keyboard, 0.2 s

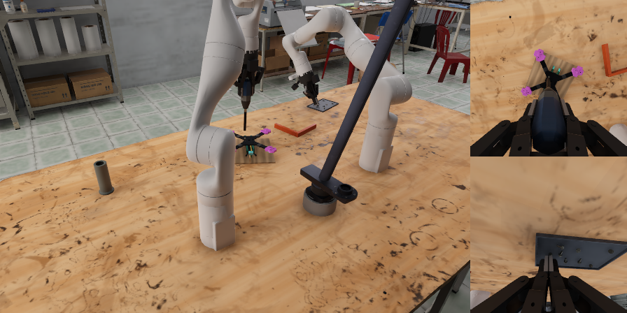R 397 634 1589, 39 87 -31, 61 1 79, 0. L 39 425 1171, -2 100 0, 91 2 42, 34. Camera 1433, 0 52 86, 100 0 0

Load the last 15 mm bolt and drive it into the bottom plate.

R> d1 f2 s1 L> x10
